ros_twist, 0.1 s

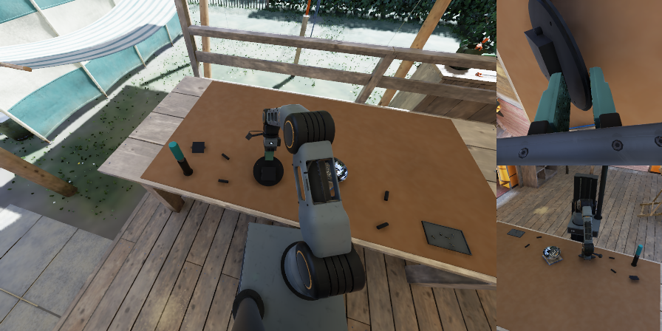R 510 144 89, -44 -5 -90, 89 11 -44, 24. Base. Head 8 56. Camera 10 176 736, 55 8 -83, 14 -99 0

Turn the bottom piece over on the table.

twist: {linear: {x: -0.094, y: -0.018, z: 0.092}, angular: {x: 0.05, y: -0.35, z: 0.00}}
gripper: {position: 0.024}
cmd_vel: {linear: {x: 0.000, y: 0.000}, angular: {z: 0.00}}
head: {pan: 0.00, tilt: 0.00}
